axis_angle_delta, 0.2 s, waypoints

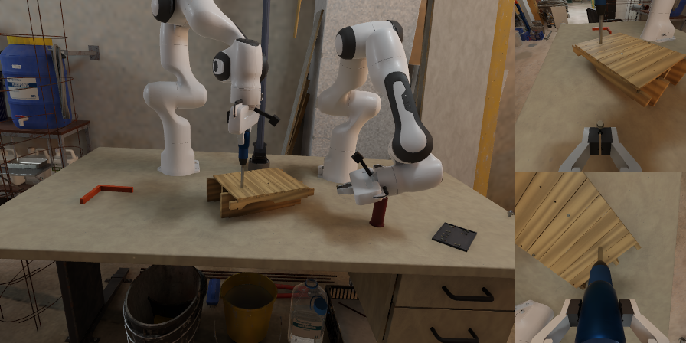R 464 -62 264, 0 -1 -100, 96 -26 0, 37. L 521 244 130, -17 -94 -31, -98 18 0, 2. Camera 1473 -35 515, -94 2 -33, 0 100 5

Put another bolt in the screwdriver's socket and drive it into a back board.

right position: 0.4 -0.2 -0.1; rotation: 0.63 0.78 0.00 1.3; gripper: 2.7
left position: 0.0 0.0 0.0; gripper: 0.0
